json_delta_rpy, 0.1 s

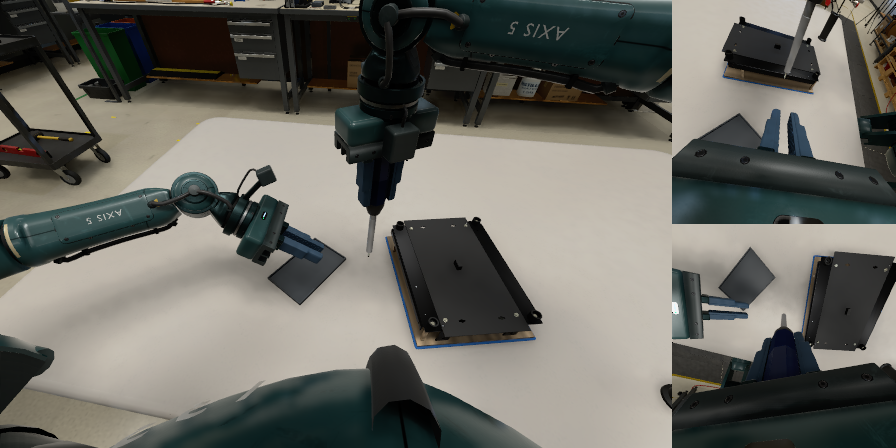R 424 10 1012, 0 -1 -100, 52 -85 0, 29. L 406 104 881, 5 -85 -53, -99 -11 8, 12. Base. Head 10 45. Camera 109 14 1259, 70 12 -71, 17 -98 0

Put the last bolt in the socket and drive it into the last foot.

{"right": {"position": {"x": 11.8, "y": -5.4, "z": -0.7}, "rotation": {"roll": 0.0, "pitch": 0.0, "yaw": 4.9}, "grip": 0.00}, "left": {"position": {"x": -2.6, "y": 18.2, "z": 2.6}, "rotation": {"roll": 6.0, "pitch": 1.5, "yaw": 1.3}}}
